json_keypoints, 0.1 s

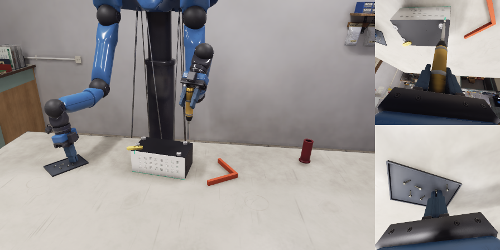R 557 -239 18, 4 21 -98, -99 16 -1, 2. L 515 233 271, 60 -22 -77, 34 94 -1, 34. Base. Camera 1505 341 609, -91 -10 -39, -11 99 1
{"right": {"points": [551.7, -263.9, 135.0, 567.7, -241.0, 17.8, 545.5, -237.4, 17.6]}, "left": {"points": [443.1, 260.0, 363.4, 523.9, 258.6, 270.6, 505.3, 207.7, 271.1]}, "base": [0.0, 0.0, 0.000]}

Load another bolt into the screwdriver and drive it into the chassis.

{"right": {"points": [551.4, -263.7, 134.7, 569.2, -241.1, 17.5, 543.7, -237.0, 17.3]}, "left": {"points": [442.7, 260.0, 364.2, 521.8, 253.9, 271.4, 506.6, 212.4, 271.8]}, "base": [0.0, 0.1, 0.000]}
